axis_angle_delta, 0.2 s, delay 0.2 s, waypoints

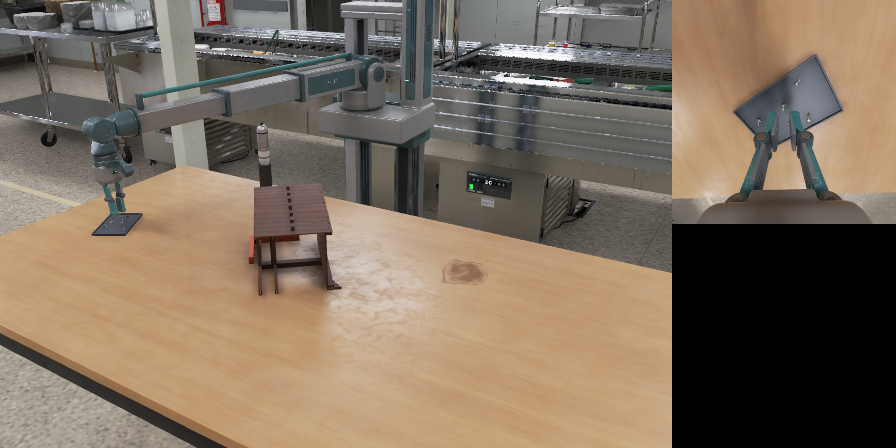R 1018 -233 51, 0 9 -100, 100 -4 0, 13. Base. Camera 2161 1266 763, -76 -50 -40, -54 84 -3

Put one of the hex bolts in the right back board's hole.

position: 0.0 1.1 -1.9; rotation: 0.00 0.00 -1.00 4.8
base: 0.0 0.0 0.0
